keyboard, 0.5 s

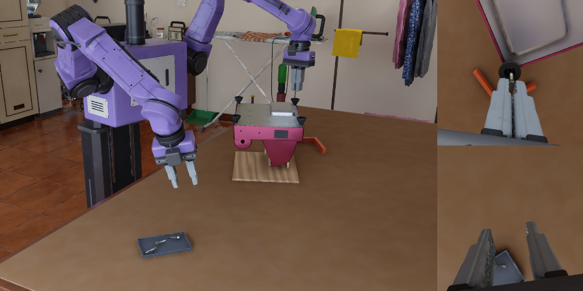R -76 462 1081, 21 94 28, 98 -20 -4, 38. L 268 343 1604, -1 100 0, -81 0 59, 6. Base. Camera 587, 0 33 94, 100 -1 0

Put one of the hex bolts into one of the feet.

R> a28 f40 s53 k7 e27 j11 L> x6
